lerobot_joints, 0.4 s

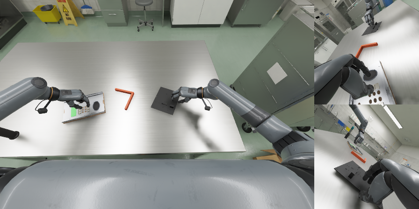R joints 18 50 -36 94 115 -46 -77, 510 -122 28, 11 45 -88, 22 86 47, 29, tips 17 23 124, 25 69 125, 6 69 125, -13 41 66. L joints -6 81 -14 103 110 -51 -62, 447 415 70, 0 0 -100, -52 86 0, 11, tips 17 -27 124, 25 -66 125, 6 -44 75, -13 -40 66. Torso joints 672. Base. Head 0 60. Camera 117 0 650, 50 0 -87, 0 -100 0
{"right_j1.pos": 17.7, "right_j2.pos": 49.8, "right_j3.pos": -35.7, "right_j4.pos": 94.1, "right_j5.pos": 114.5, "right_j6.pos": -46.1, "right_j7.pos": -77.1, "right_grip.pos": 30, "right_thumb_x.pos": 16.7, "right_thumb_y.pos": 23.1, "right_thumb_z.pos": 123.6, "right_index_x.pos": 25.5, "right_index_y.pos": 68.7, "right_index_z.pos": 124.9, "right_middle_x.pos": 5.6, "right_middle_y.pos": 69.0, "right_middle_z.pos": 124.5, "right_ring_x.pos": -13.1, "right_ring_y.pos": 40.6, "right_ring_z.pos": 66.4, "left_j1.pos": -6.0, "left_j2.pos": 81.1, "left_j3.pos": -13.6, "left_j4.pos": 102.5, "left_j5.pos": 110.4, "left_j6.pos": -50.9, "left_j7.pos": -62.0, "left_grip.pos": 11, "left_thumb_x.pos": 17.1, "left_thumb_y.pos": -27.3, "left_thumb_z.pos": 123.7, "left_index_x.pos": 25.2, "left_index_y.pos": -65.7, "left_index_z.pos": 125.0, "left_middle_x.pos": 5.6, "left_middle_y.pos": -43.5, "left_middle_z.pos": 74.7, "left_ring_x.pos": -13.1, "left_ring_y.pos": -40.3, "left_ring_z.pos": 66.4, "t1.pos": 672.2, "forward.pos": 0.0, "left.pos": 0.0, "turn_left.pos": 0.0, "pan.pos": -0.1, "tilt.pos": 59.9}

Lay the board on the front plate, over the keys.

{"right_j1.pos": 19.0, "right_j2.pos": 56.4, "right_j3.pos": -36.8, "right_j4.pos": 100.5, "right_j5.pos": 113.1, "right_j6.pos": -44.5, "right_j7.pos": -70.3, "right_grip.pos": 29, "right_thumb_x.pos": 16.7, "right_thumb_y.pos": 23.8, "right_thumb_z.pos": 123.9, "right_index_x.pos": 25.1, "right_index_y.pos": 68.8, "right_index_z.pos": 124.9, "right_middle_x.pos": 5.6, "right_middle_y.pos": 69.1, "right_middle_z.pos": 124.5, "right_ring_x.pos": -13.3, "right_ring_y.pos": 40.6, "right_ring_z.pos": 66.5, "left_j1.pos": -5.9, "left_j2.pos": 81.1, "left_j3.pos": -13.7, "left_j4.pos": 102.5, "left_j5.pos": 110.4, "left_j6.pos": -50.9, "left_j7.pos": -62.0, "left_grip.pos": 11, "left_thumb_x.pos": 17.2, "left_thumb_y.pos": -27.4, "left_thumb_z.pos": 123.7, "left_index_x.pos": 25.1, "left_index_y.pos": -66.3, "left_index_z.pos": 125.0, "left_middle_x.pos": 5.6, "left_middle_y.pos": -43.6, "left_middle_z.pos": 74.1, "left_ring_x.pos": -13.2, "left_ring_y.pos": -40.3, "left_ring_z.pos": 66.5, "t1.pos": 672.3, "forward.pos": 0.0, "left.pos": 0.0, "turn_left.pos": 0.0, "pan.pos": -0.2, "tilt.pos": 59.9}
